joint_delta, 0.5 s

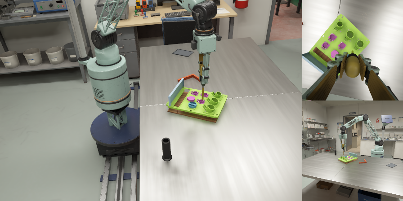R joints 102 36 85 0 59 127, -140 -832 1001, 1 -1 -100, -76 -65 0, 34. Torso joints 6. Base. Camera -1257 -1310 1708, 66 49 -57, 55 -83 -9

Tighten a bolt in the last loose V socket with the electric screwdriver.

R479482579497449522491 B500500500
